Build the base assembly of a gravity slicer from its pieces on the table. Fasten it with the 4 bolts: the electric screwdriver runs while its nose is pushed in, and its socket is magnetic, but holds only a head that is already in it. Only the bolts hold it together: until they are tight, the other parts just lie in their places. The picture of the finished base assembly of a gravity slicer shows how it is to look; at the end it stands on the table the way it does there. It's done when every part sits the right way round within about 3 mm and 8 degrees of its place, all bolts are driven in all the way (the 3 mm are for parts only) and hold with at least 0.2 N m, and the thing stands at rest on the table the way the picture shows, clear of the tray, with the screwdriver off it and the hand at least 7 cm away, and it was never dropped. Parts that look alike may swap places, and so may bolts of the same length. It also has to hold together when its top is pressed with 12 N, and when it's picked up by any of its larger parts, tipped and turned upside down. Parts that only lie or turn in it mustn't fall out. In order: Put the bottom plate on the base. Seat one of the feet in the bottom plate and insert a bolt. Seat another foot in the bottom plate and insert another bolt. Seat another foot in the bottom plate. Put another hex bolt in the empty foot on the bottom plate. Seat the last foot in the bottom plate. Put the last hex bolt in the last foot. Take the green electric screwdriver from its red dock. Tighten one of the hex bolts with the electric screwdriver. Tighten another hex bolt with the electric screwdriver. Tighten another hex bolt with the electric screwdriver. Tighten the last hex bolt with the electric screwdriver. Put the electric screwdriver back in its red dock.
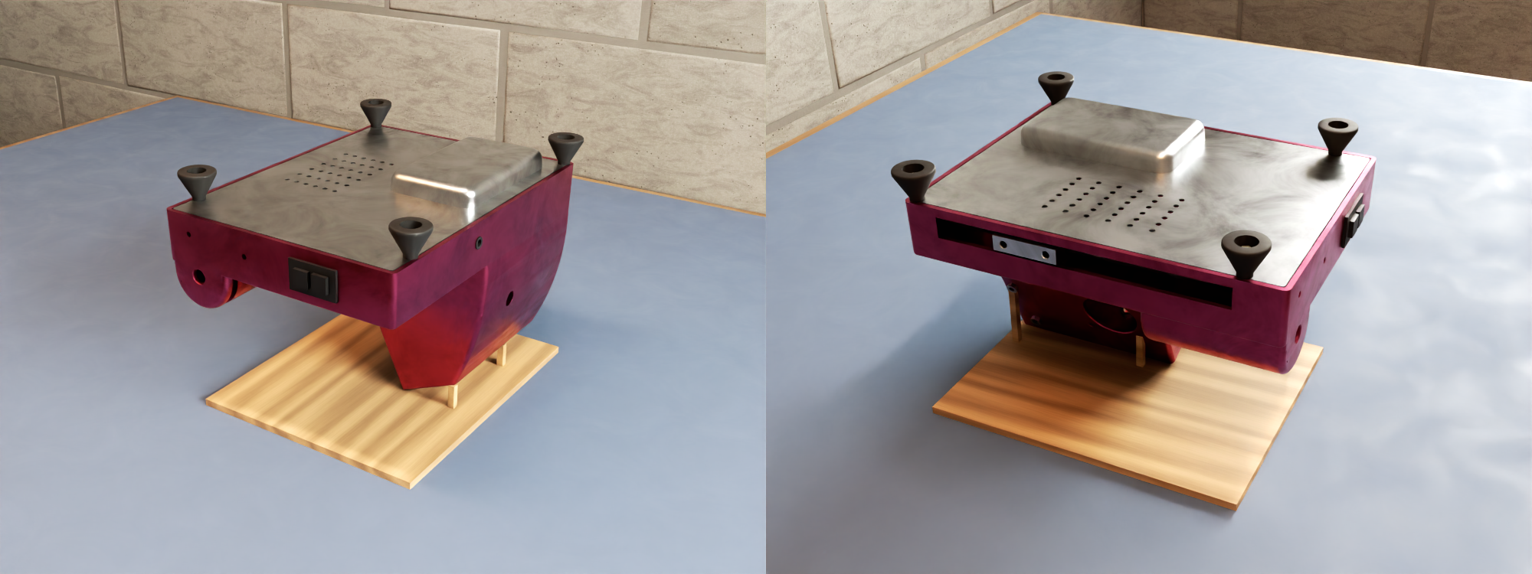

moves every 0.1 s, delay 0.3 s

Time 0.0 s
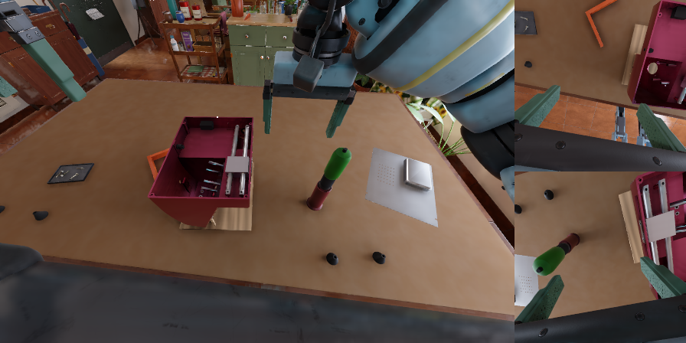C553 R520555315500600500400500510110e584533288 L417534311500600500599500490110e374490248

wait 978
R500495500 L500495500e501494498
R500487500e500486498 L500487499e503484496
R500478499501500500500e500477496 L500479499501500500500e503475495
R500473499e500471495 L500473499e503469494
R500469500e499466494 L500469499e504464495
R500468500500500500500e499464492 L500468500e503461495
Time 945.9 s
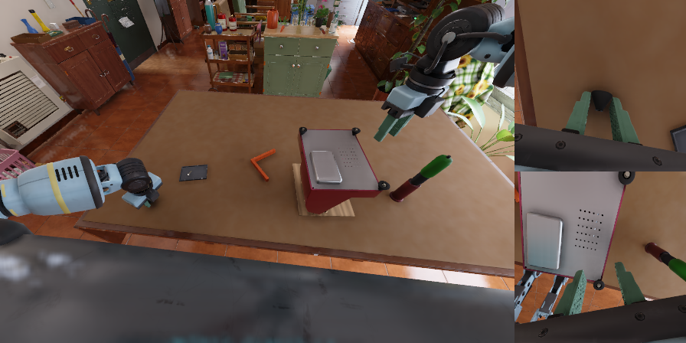C553 R584576336500600499591500541042e618510267 L398647325468593515541500591028e366561267

L499501500505499510516
hold
L500501499500500501500
hold
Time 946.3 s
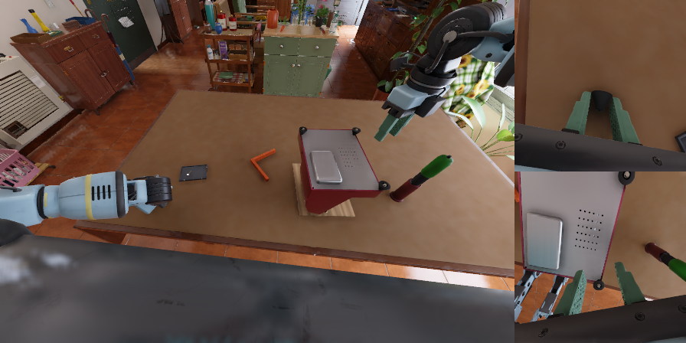C553 R584575336500600499591500541042e618510267 L398648325442577527541499591028e372567274

L500500500
L500499501499500498500
L499498500496500492500
L498498500492500484500
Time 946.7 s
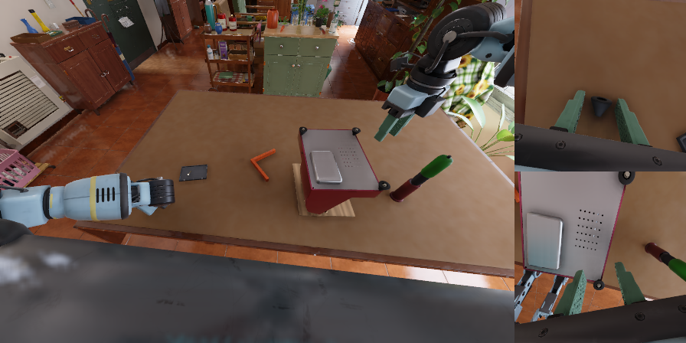C553 R584575336500600499591500541042e618510267 L398648325440576527541499591044e374568275

L499499500489500477500
L499500500487500472500
L499499501486500469504
L500497501486500468500
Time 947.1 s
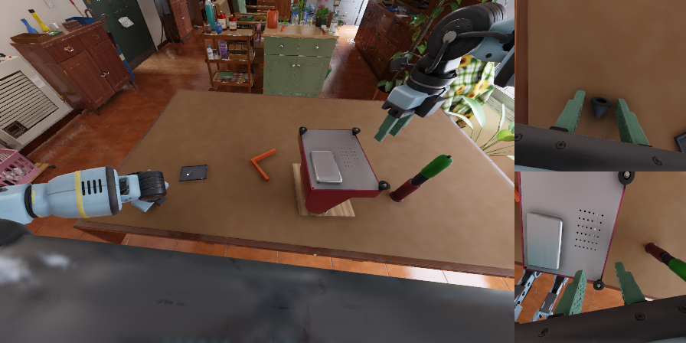C553 R584575336500600499591500541042e618510267 L397647325450584522541500591044e370565272

L500496501487500468497
L500495501487499470500e498496498
L500495501489500474500
L501495501492500481500
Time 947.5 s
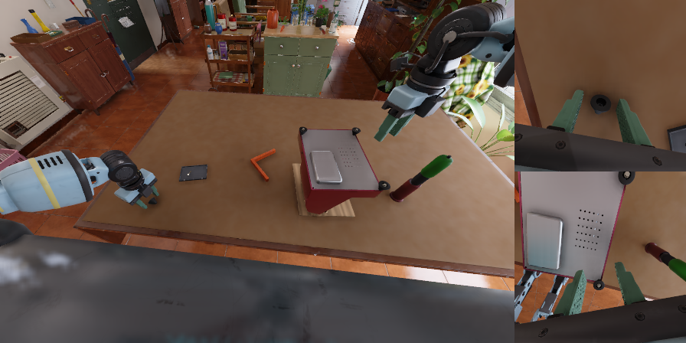C553 R584575336500600499591500541042e618510267 L397647325491600503541501591048e364559265

L501498499495500489500
L501499500
L500500500500500499500
hold
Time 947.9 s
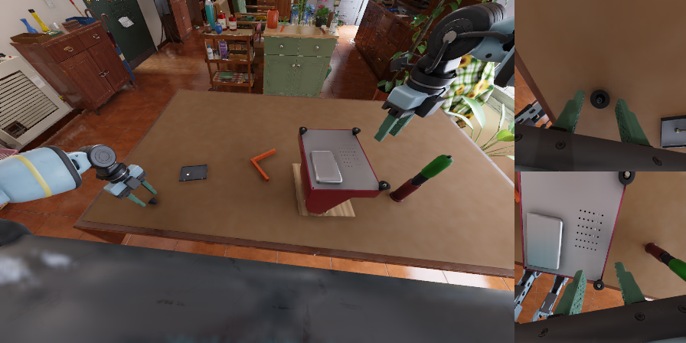C553 R584575336500600499591500541042e618510267 L397645326528595488540500591045e364559265

L500500499
hold
hold
hold
hold
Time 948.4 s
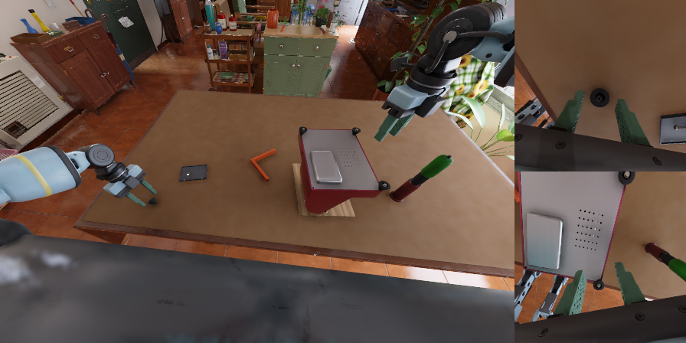C553 R584575336500600499591500541042e618510267 L397644326532594487540499591045e364559265

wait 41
L500501500
L501503500
L502504499
L502505499
L503506499499501500500
L502505499
L501503499500500500500
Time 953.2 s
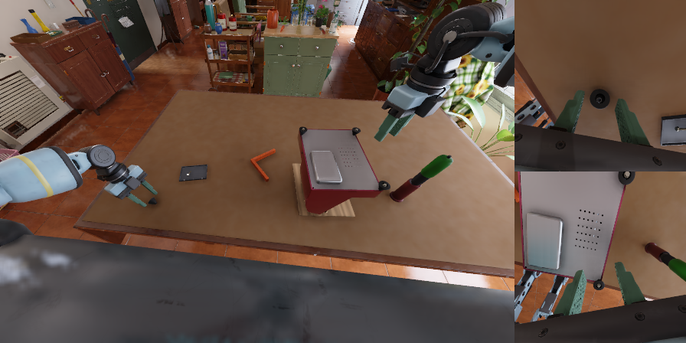C553 R584575336500600499591500541042e618510267 L398645325531594487540499591045e364560265

L500501500
hold
L500500501500500500497
hold
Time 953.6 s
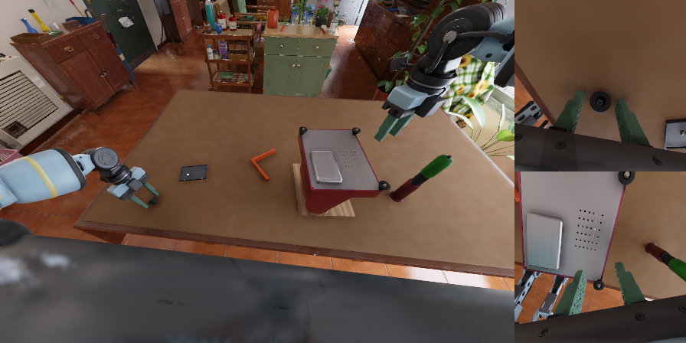C553 R584575336500600499591500541042e618510267 L398647325531594486541500591045e365561266

L501500500500500500497
hold
L500500500500500500497
hold
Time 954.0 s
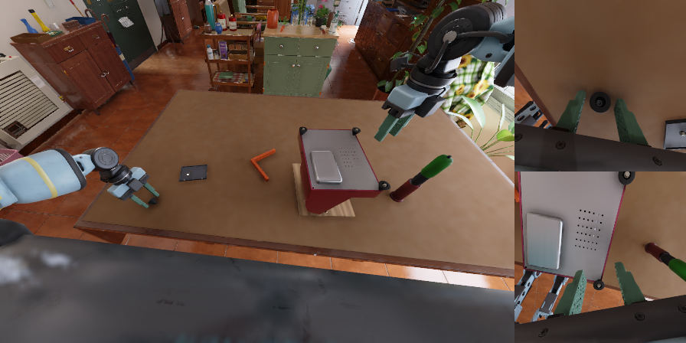C553 R584575336500600499591500541042e618510267 L398648325531594486541500591042e365561266

L500500500500500500497
hold
L500500500500500500497
hold
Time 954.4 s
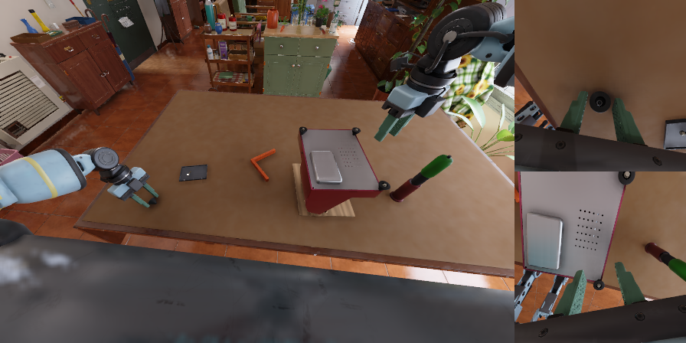C553 R584575336500600499591500541042e618510267 L398648325531594486541500591037e365561266

L500500500500500500497
hold
L500500500500500500497
hold
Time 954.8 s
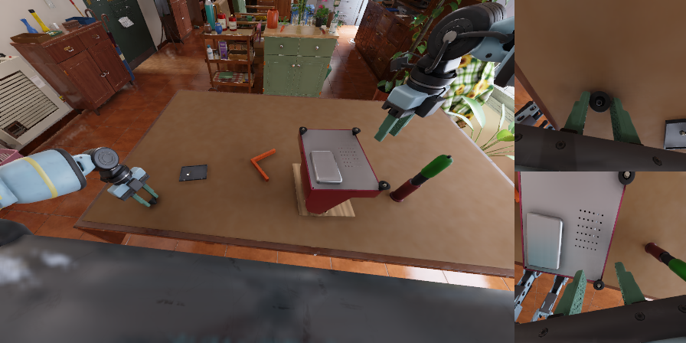C553 R584575336500600499591500541042e618510267 L398648325531594486541500591031e365561266

hold
L500500500500500500497
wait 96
L500499500
L500497500
L501493500502502500500
L504489500503504499500
L508486499505506499500
L514483499508508498500
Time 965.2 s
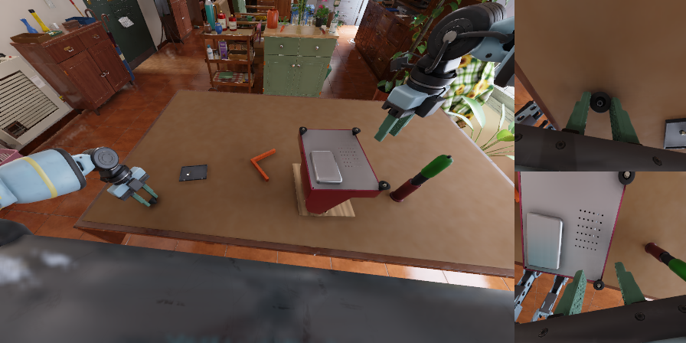C553 R584575336500600499591500541042e618510267 L398647325531594486541500591028e365560266

L521481499510511497500
L527481498511514497500
L534480498512515497500
L540480497513515498500
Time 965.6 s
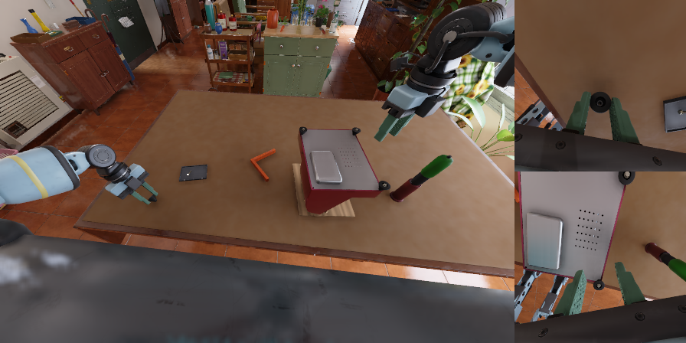C553 R584575336500600499591500541042e618510267 L402641325532594491549492587028e363558263

L544480497514515498500
L547479497514515498500e502496505
L548479497513515499500
L550480496513515500500
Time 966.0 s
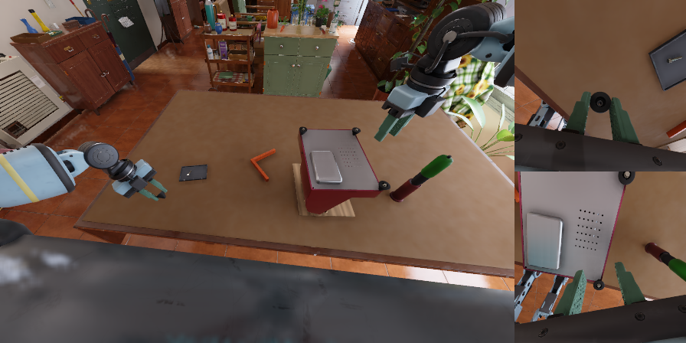C553 R584575336500600499591500541042e618510267 L416633324534594501565476572028e361555260

L549482495513514500500
L548481497513513500500
L548482497512513501500
L548483496512513502500e518505526
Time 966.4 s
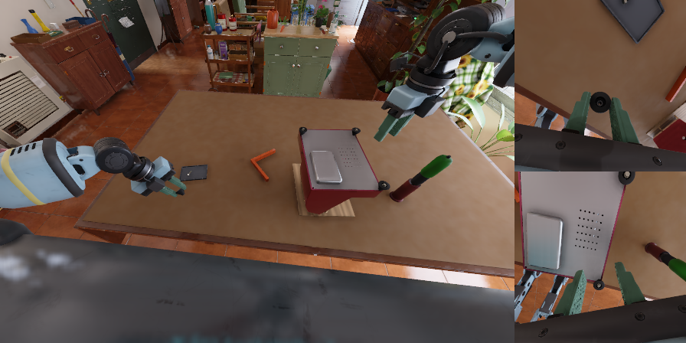C553 R584575336500600499591500541042e618510267 L437624323537592512579462549028e363555264

L548483496512513502500
L548483496512512502500
L548483496512512502500
L548482496512512502500e533504532
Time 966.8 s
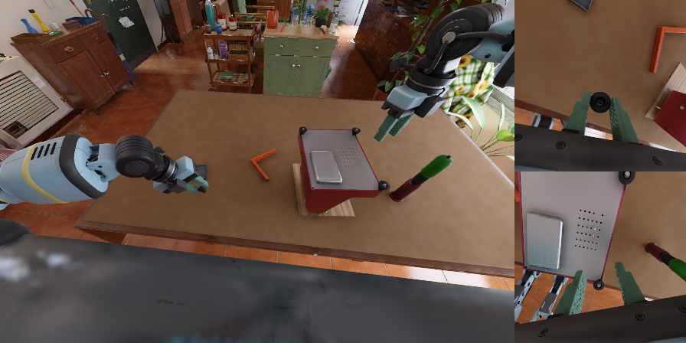C553 R584575336500600499591500541042e618510267 L458616321538590521587457525028e369558273

L548483496512511503500
L548484496513511504500
L548484496513512504500e544499530
L548485496513512504500
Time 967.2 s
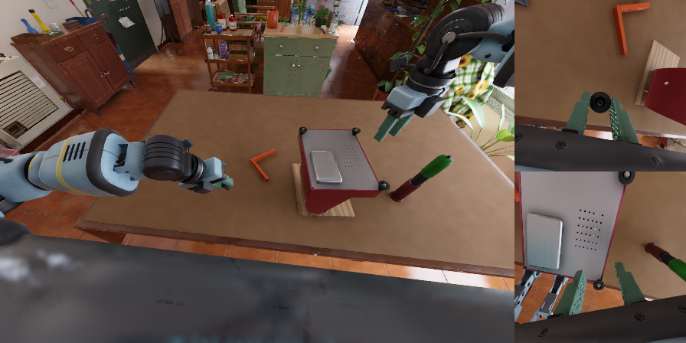C553 R584575336500600499591500541042e618510267 L478609319540586530591458501028e381560286

L548486495513511505500
L548486495513511505500e552492522
L547487496513511505500
L545488496512511506500
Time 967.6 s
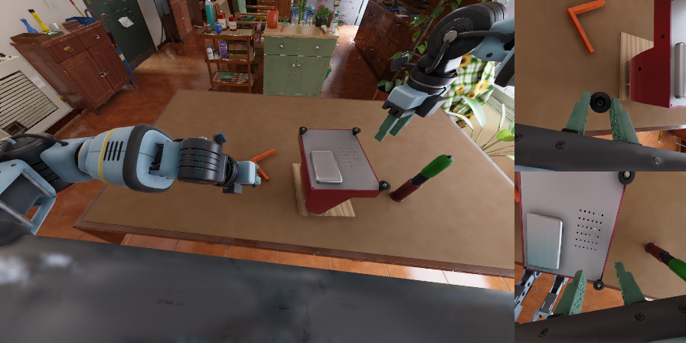C553 R584575335500600499591500541042e618510267 L499602318541582539591466477028e400560299

L543489496512510506500
L540490496512509506500e545487506
L534493496510508505500
L529497497509507504500
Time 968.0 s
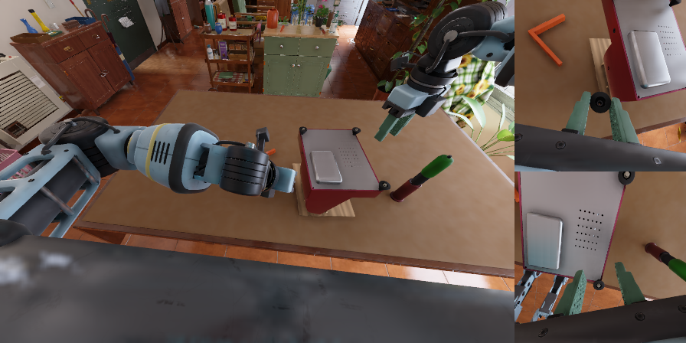C553 R584575335500600499591500541042e618510267 L517597316541578547589477459028e422557307

L524503498507506504500
L518506499505504503500
L512509499503502501500
L506511499
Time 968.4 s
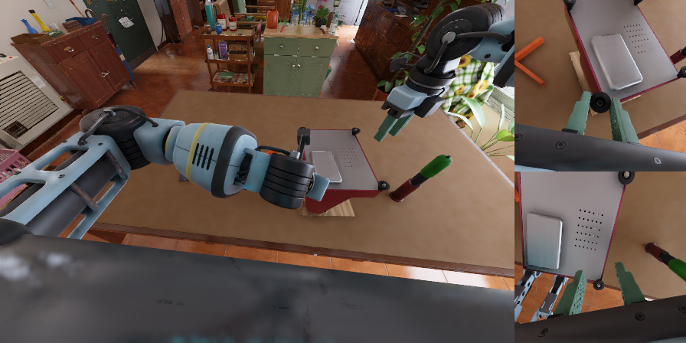C552 R584576336500600499591500541042e617510267 L535594315541573554583494445028e439554309

L503509499e504501500
L501506500
L500504500
hold
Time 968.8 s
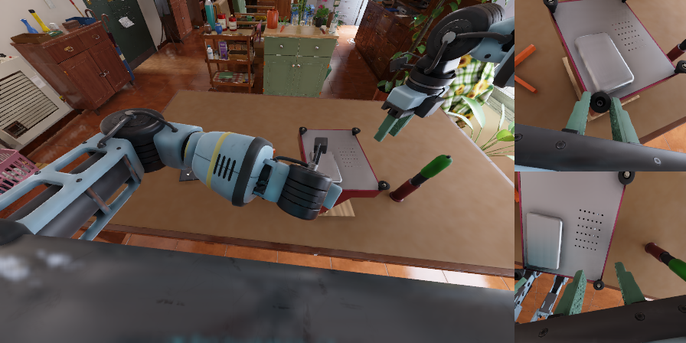C553 R584576336500600499591500541042e618510267 L541597314542571557581500441028e445555309

hold
L500500500500500501500
hold
hold
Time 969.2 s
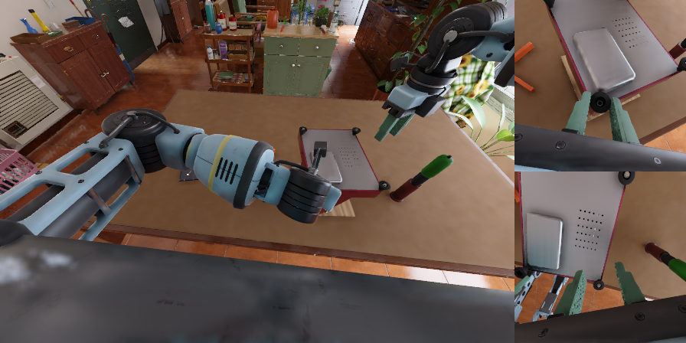C553 R584575335500600499591500541042e618510267 L541599314542571557581499441028e445555309

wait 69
L499501501500500501500
L499502501501500502500
L499502500502500503500
L499502500
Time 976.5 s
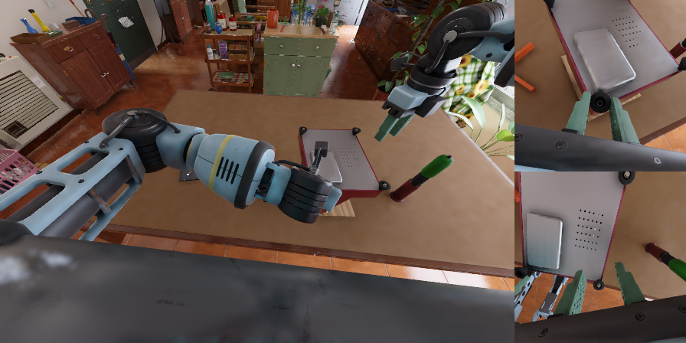C553 R584575335500600499591500541042e618510267 L541599314541571557581500441028e446555309

hold
L499501500500500501500
L500500500
hold
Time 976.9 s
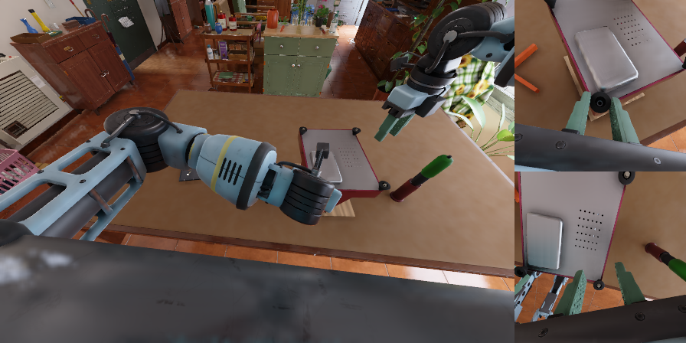C553 R584575335500600499591500541042e618510267 L540600314539572558581504441028e447554308

hold
hold
hold
hold
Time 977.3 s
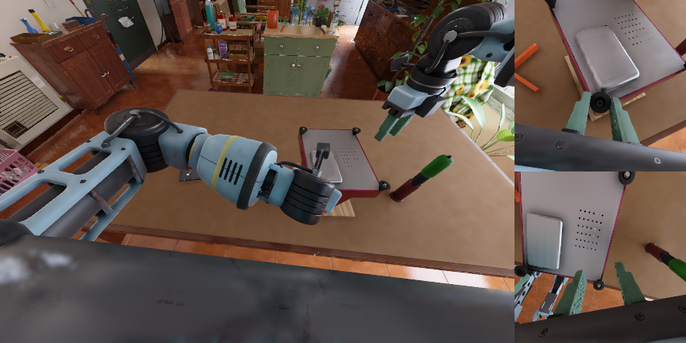C553 R584575335500600499591500541042e618510267 L540600314538572558581504441028e447554308

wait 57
L500500500500500500514
hold
hold
hold
hold
L499499499
L498497497
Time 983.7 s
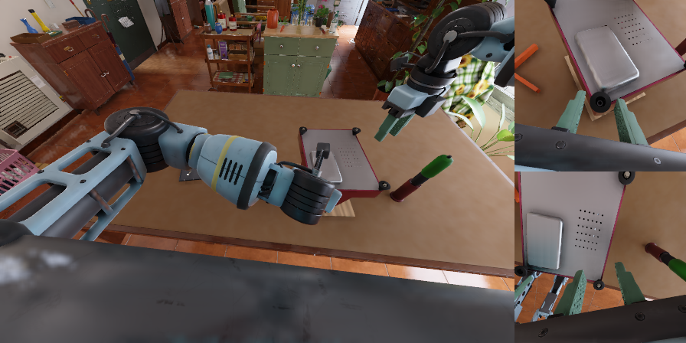C553 R584575335500600499591500541042e618510267 L540600314538572558581504441042e447554308

L496493495
L494489492
L493487489
L493487489
L494489491
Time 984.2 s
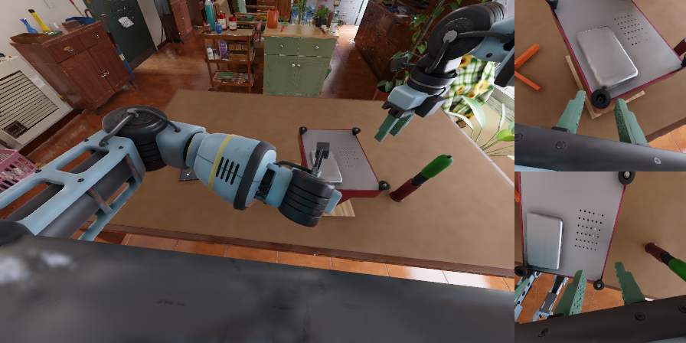C553 R584575335500600499591500541042e618510267 L539598312538572558581504441042e447553309

L496492494
L498496497
hold
hold
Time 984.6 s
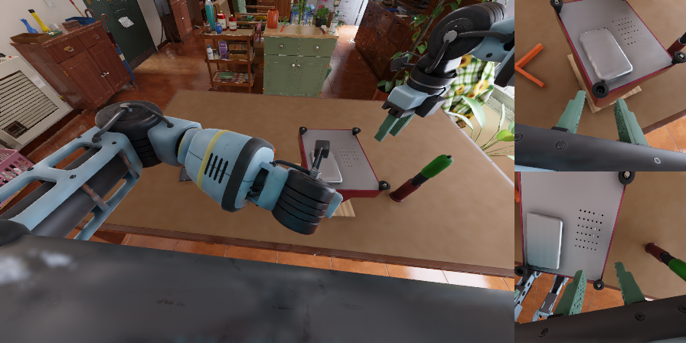C553 R584575335500600499591500541042e618510267 L536593308539572558581504441042e446551309

L500500500
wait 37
L499500500
L497499501500502501500
L494498503501503503503
L489497505502506506500
L483497507502509509497e482484502
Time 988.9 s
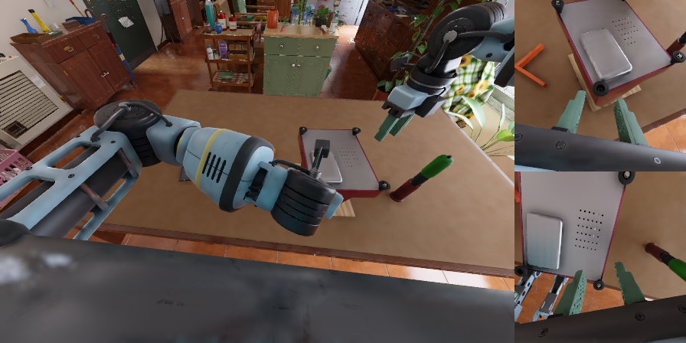C553 R584575335500600499591500541042e618510267 L536592308538572558581504441042e445551309

L475496510503513512500
L470497511504516514500
L466499513504518516497
L464501515504519517500e462478497
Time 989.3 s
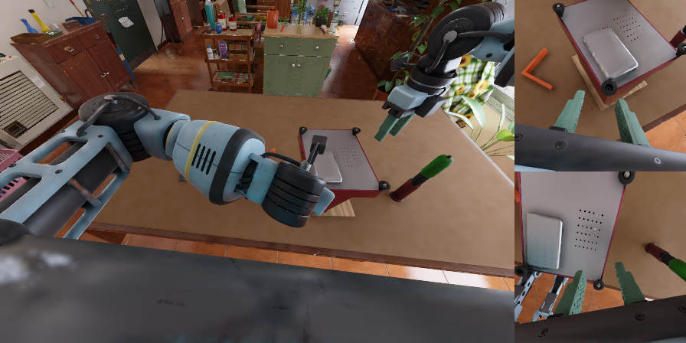C553 R584575335500600499591500541042e618510267 L532591309538573557576510436045e440547310

L462504516504520517497
L461506516504521517500
L462508516503521516497
L462510515503521516500e466487489
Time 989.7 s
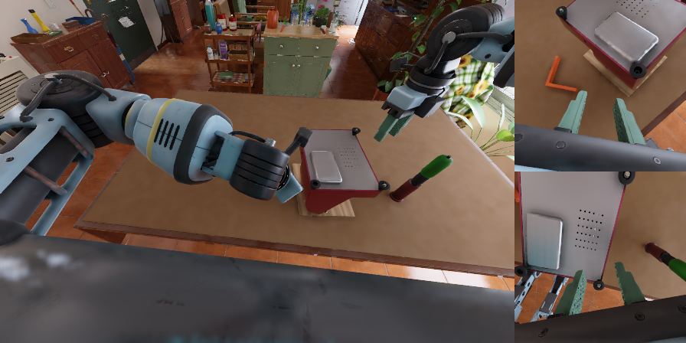C553 R584575336500600499591500541042e618510267 L519590314535578552554529421039e425538309

L462511515503522515497
L462511515503522515500
L462512515503522515497
L462514515502523515500
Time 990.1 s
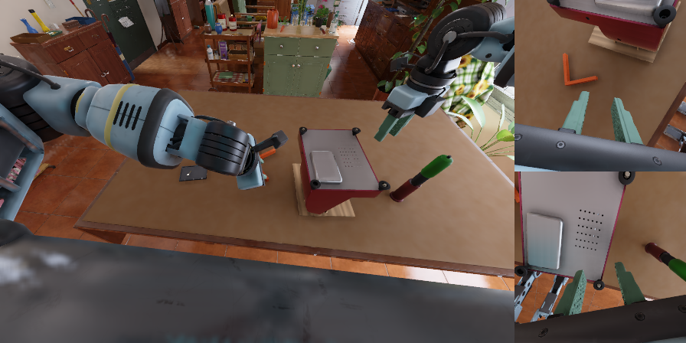C553 R584575336500600499591500541042e618510267 L500594322530584546514543411033e409532305

L461516516502523514496e477495486
L461516516502523514500
L461516516501524514500
L462516516501524513496
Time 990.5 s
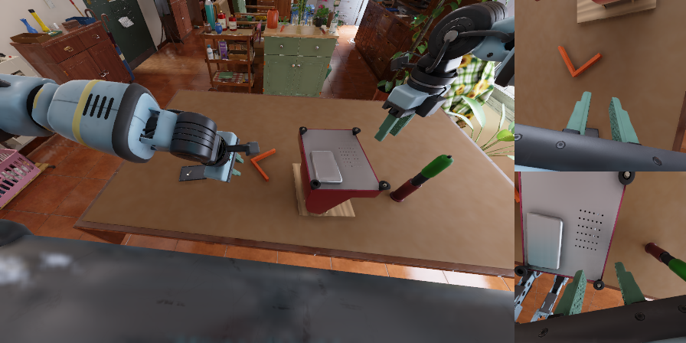C553 R584575335500600499591500541042e618510267 L484599328525588540474546415027e396530299

L463517515501524513500
L463518515500524512500
L463519515500524512500e490501492
L463520514500524511500
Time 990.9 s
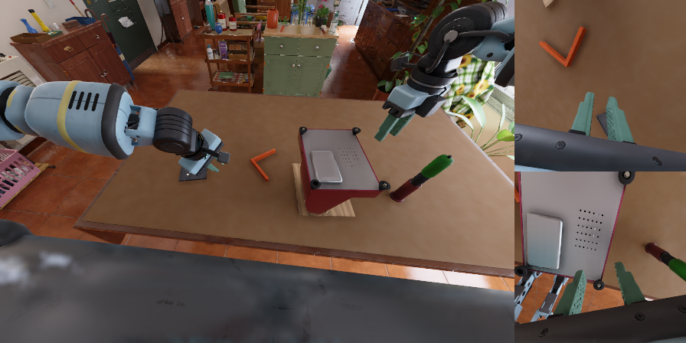C553 R584575335500600499591500541042e618510267 L467606335520592533438538431019e387529293

L465519514500525511500e491511494
L465522513499525511500
L467521513499525510500
L469521513499525509500
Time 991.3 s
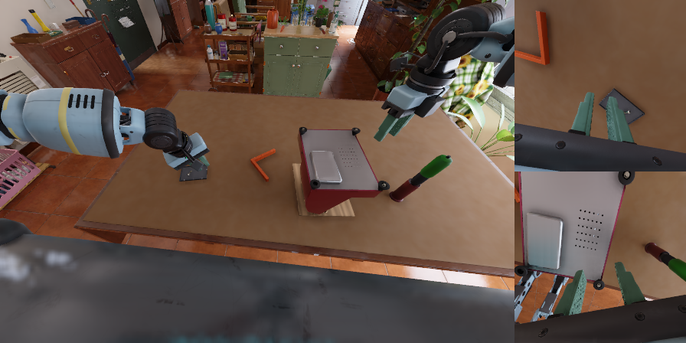C553 R584575336500600500591500541042e618510267 L451615342515595527413526458019e383531290

L471523512498524508500
L473523512498523508500e501515502
L477523510498520507500
L481523508499516506500
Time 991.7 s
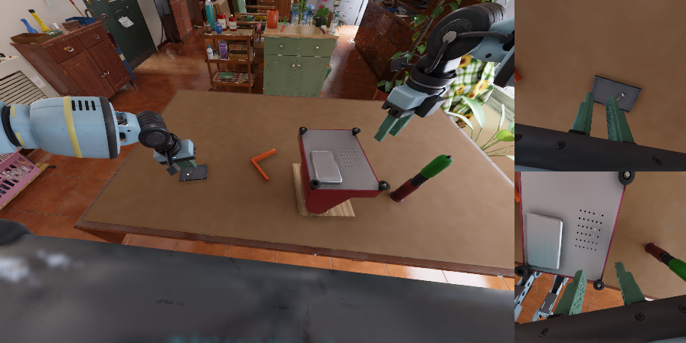C553 R584575336500600499591500541042e618510267 L437624347510597521401512493019e381536289

L487521506499511504500
L490520504499507502500
L494517503500504501500
L497513503
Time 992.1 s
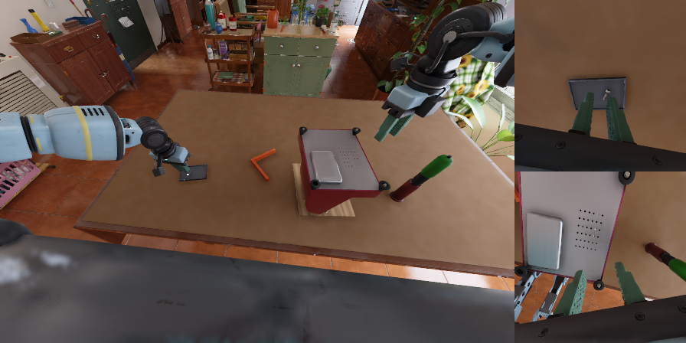C553 R584575336500600499591500541042e618510267 L427633351505599516402502522019e382541290

L499508502
L499505501
L500503500
hold
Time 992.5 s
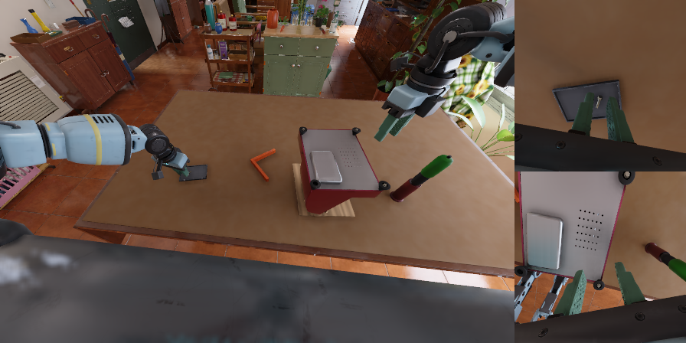C553 R584575336500600499591500541042e618510267 L424641353504599515404500529019e384546291

hold
hold
hold
hold
hold
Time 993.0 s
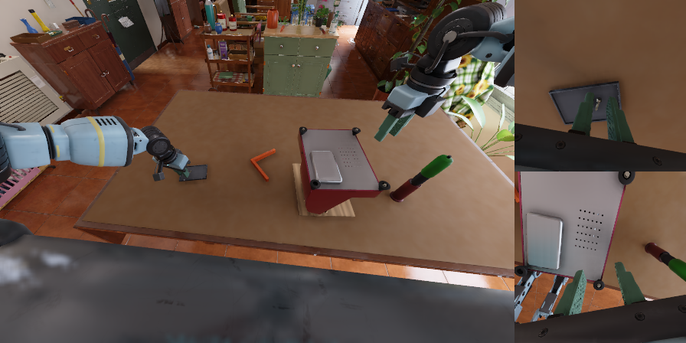C553 R584575336500600499591500541042e618510267 L424642353504599515404500529019e384546292

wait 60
L500500500500500500503
L500502502500501500500
L500505504500501500497
L501508505500501500500
L501510506500501500497
L501511505
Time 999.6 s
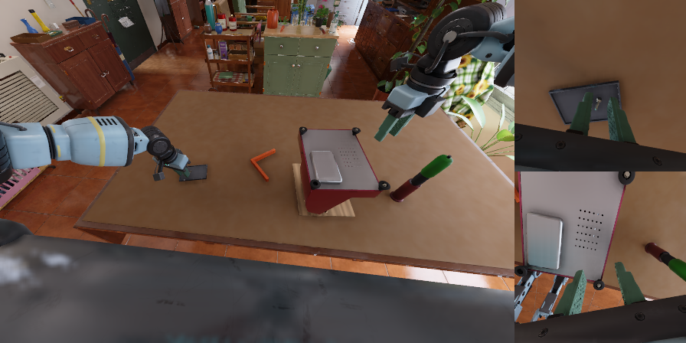C553 R584575336500600499591500541042e618510267 L424643354504599515404500529022e384547292

L501510504
L500507502
L500504501
L500502501
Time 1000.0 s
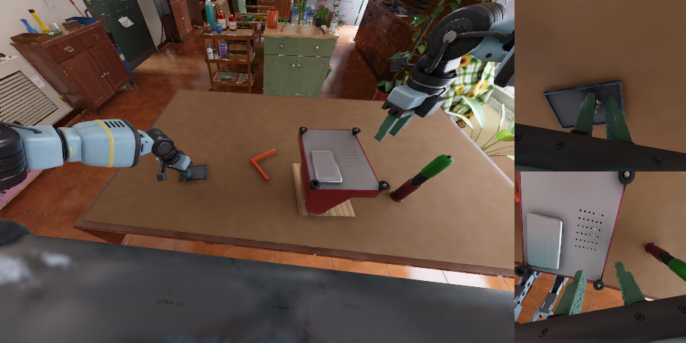C553 R584575336500600499591500541042e618510267 L424647356505599515405500530016e387550293

hold
hold
L500500500500501500497
hold
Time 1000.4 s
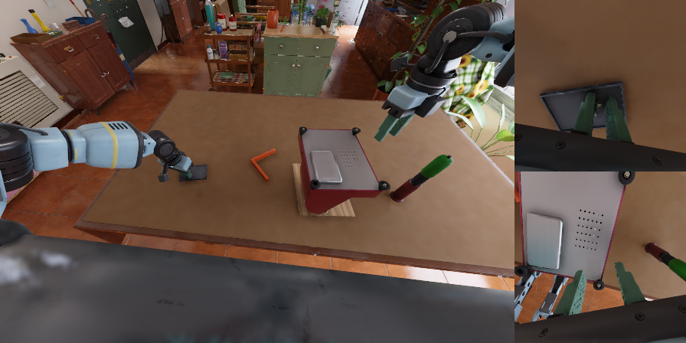C553 R584575336500600499591500541042e618510267 L424649356505599515405500530016e388551294

L500500500500500500497
hold
L500500499500500500497
hold
hold
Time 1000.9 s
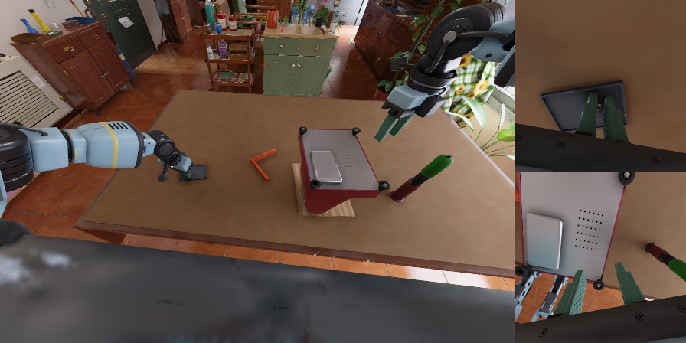C553 R584575336500600499591500541042e618510267 L424649356505599515405500531010e388551294

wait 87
R499500500 L500499500
R497501499499501500500 L500497500
R493502498496503500500 L501493500500498499500
R488504497493504501500 L503488500500495497500
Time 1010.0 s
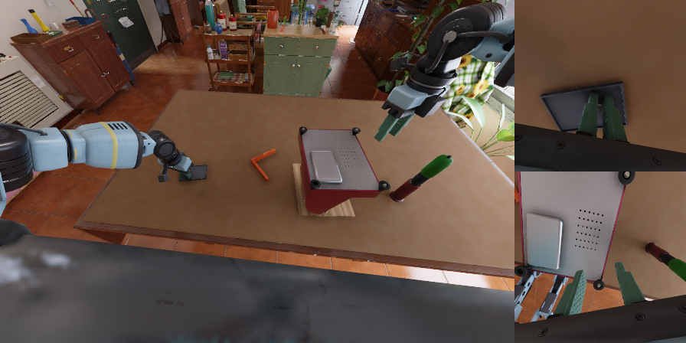C553 R584575336500600499591500541042e618510267 L424649356505599515405500531008e388551294

R481505495491506501500 L507484498499492494500
R475507493488508500500 L513481496499489491500
R470508493485510499500 L519480494498486488500
R466509492483511499500 L525479491498483485500e490493493
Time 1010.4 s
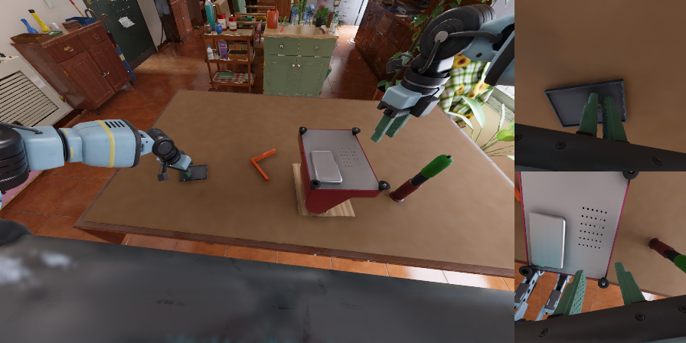C553 R581576335499600494592503538042e615511270 L425646356506599515404502528008e386550293

R464509492482512499500 L531478489497481484500
R463509491481512498500 L536478487495480484500
R463510490481512497500 L540476486494480483500
R465510490482511496500 L542475485494481483500e496494497
